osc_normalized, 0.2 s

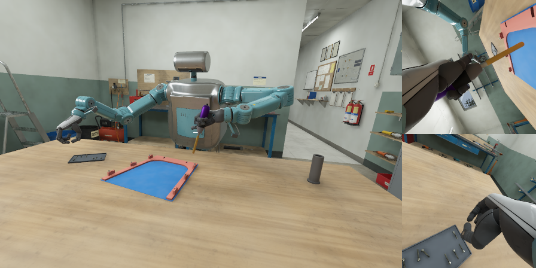R 691 -345 80, 9 27 -96, 97 -26 2, 0, tips 18 37 106, 19 57 108, 7 44 74. L 552 207 215, 88 -40 -24, 37 91 -17, 0, tips 65 -96 79, 21 -29 75, 5 -27 62. Base. Camera 1204 512 353, -90 -37 -24, -39 92 4

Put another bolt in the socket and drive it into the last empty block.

[0.000, 0.000, 0.000, 0.000, 0.000, 0.000, 1.00, 0.000, 0.000, 0.000, 0.000, 0.000, 0.000, 0.000, 0.000, 0.000, 0.000, 0.000, 0.000, 0.000, 0.000, 0.000, 0.99, 0.000, 0.000, 0.000, 0.000, 0.000, 0.000, 0.000, 0.000, 0.000, 0.017, -0.256, 0.078]
